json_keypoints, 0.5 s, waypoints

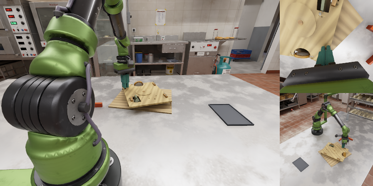R 472 -63 58, 1 0 -100, -57 82 0, 5. Camera -174 -122 314, 90 -2 -43, -3 -100 -1
{"arm": {"points": [470.9, -62.9, 178.3, 478.9, -73.1, 58.4, 464.6, -52.6, 58.3]}}

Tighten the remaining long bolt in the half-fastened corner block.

{"arm": {"points": [470.6, -57.8, 177.3, 468.5, -71.6, 57.4, 472.6, -45.6, 57.3]}}
